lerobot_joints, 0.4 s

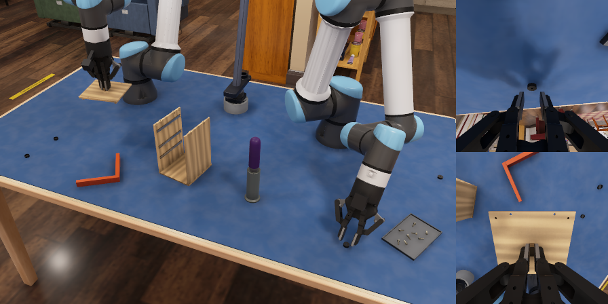R joints -3 -20 122 101 91 -14, 402 -308 246, 0 -3 -100, 19 -98 3, 7. L joints -40 17 137 173 66 -51, 565 536 39, 48 -13 -87, 26 97 0, 27. Camera 1363 506 845, -75 -30 -59, -37 93 0
{"right_j1.pos": -2.6, "right_j2.pos": -20.4, "right_j3.pos": 121.6, "right_j4.pos": 101.1, "right_j5.pos": 91.4, "right_j6.pos": -13.6, "right_grip.pos": 8, "left_j1.pos": -39.7, "left_j2.pos": 17.5, "left_j3.pos": 136.9, "left_j4.pos": 172.8, "left_j5.pos": 66.0, "left_j6.pos": -50.7, "left_grip.pos": 32}

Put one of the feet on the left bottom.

{"right_j1.pos": 8.7, "right_j2.pos": -14.9, "right_j3.pos": 114.2, "right_j4.pos": 98.6, "right_j5.pos": 91.2, "right_j6.pos": -19.3, "right_grip.pos": 0, "left_j1.pos": -39.7, "left_j2.pos": 17.8, "left_j3.pos": 137.0, "left_j4.pos": 173.4, "left_j5.pos": 65.9, "left_j6.pos": -50.6, "left_grip.pos": 32}
